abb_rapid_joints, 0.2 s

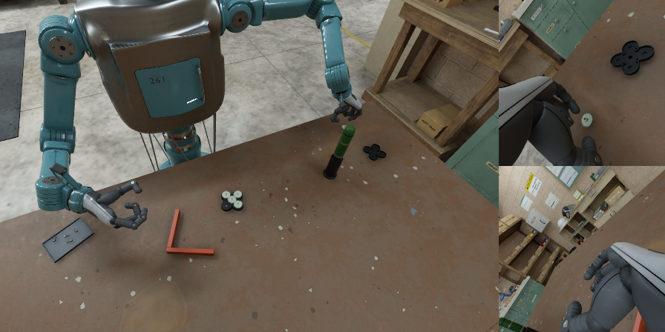R joints 13 28 2 106 96 -53 37, 504 -172 192, 0 100 0, 99 0 -17, 25, tips 17 19 107, 16 75 107, 6 44 74. L joints 3 93 -21 109 52 -73 112, 374 566 59, -4 -10 -99, -17 -98 10, 26, tips 16 -19 107, 16 -75 108, 7 -43 74. Torso joints 255. Base. Camera 893 -102 744, -54 28 -79, 43 90 3
T_ROB_R: MoveAbsJ [13.4,27.6,2.1,106.4,95.6,-52.7,37.2], vmax, fine, tool0;
T_ROB_R: g_MoveTo 25.0;
T_ROB_R: Set_thumb [16.8,19.2,106.6];
T_ROB_R: Set_index [16.3,74.5,107.3];
T_ROB_R: Set_middle [6.3,43.8,74.3];
T_ROB_L: MoveAbsJ [3.2,93.2,-21.4,108.9,51.5,-72.7,112.4], vmax, fine, tool0;
T_ROB_L: g_MoveTo 25.6;
T_ROB_L: Set_thumb [15.9,-18.6,106.7];
T_ROB_L: Set_index [16.2,-75.1,108.0];
T_ROB_L: Set_middle [6.5,-43.3,74.0];
Set_torso [254.7];
Set_base [0.0,0.0,0.0];

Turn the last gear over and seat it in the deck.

T_ROB_R: MoveAbsJ [13.4,27.6,2.1,106.4,95.7,-52.7,37.2], vmax, fine, tool0;
T_ROB_R: g_MoveTo 24.9;
T_ROB_R: Set_thumb [16.7,20.0,106.5];
T_ROB_R: Set_index [16.1,74.6,107.3];
T_ROB_R: Set_middle [6.3,43.4,73.6];
T_ROB_L: MoveAbsJ [5.2,85.0,-19.1,103.5,45.3,-83.9,118.2], vmax, fine, tool0;
T_ROB_L: Set_thumb [16.3,-19.0,106.7];
T_ROB_L: Set_index [16.3,-74.8,108.0];
T_ROB_L: Set_middle [6.5,-43.3,74.2];
Set_base [0.0,0.2,0.0];
